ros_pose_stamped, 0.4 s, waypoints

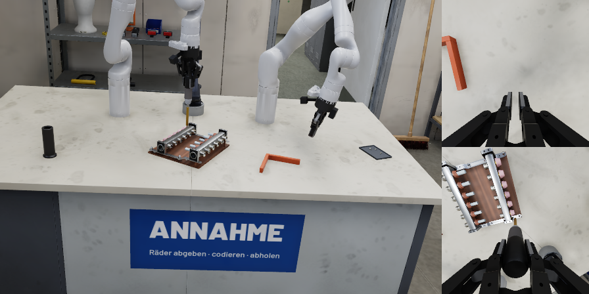R 264 -26 995, 0 0 -100, -71 -70 0, 31. L 375 475 853, -10 -20 -97, -88 48 -1, 11. Camera 2093 -18 1566, -90 7 -42, 4 100 7
right_pose: {position: {x: 0.2638, y: -0.0263, z: 0.9949}, orientation: {x: -0.922, y: 0.387, z: 0.002, w: 0.001}}
right_gripper: {position: 0.0314}
left_pose: {position: {x: 0.3750, y: 0.4750, z: 0.8532}, orientation: {x: 0.507, y: -0.855, z: 0.064, w: 0.094}}
left_gripper: {position: 0.0110}

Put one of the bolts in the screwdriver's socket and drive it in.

right_pose: {position: {x: 0.2636, y: -0.0265, z: 0.9917}, orientation: {x: -0.922, y: 0.387, z: 0.002, w: 0.001}}
right_gripper: {position: 0.0006}
left_pose: {position: {x: 0.3632, y: 0.5628, z: 0.8464}, orientation: {x: 0.433, y: -0.901, z: 0.010, w: 0.014}}
